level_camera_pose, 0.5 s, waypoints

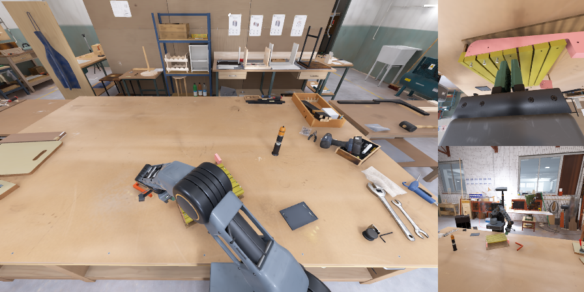R -203 641 407, 30 94 17, -49 0 87, 6. Base. Camera 1507, 0 65 76, 100 0 0
R449660352530594517451500587006 B500500500

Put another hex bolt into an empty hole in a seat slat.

R449662351530594517451500587000
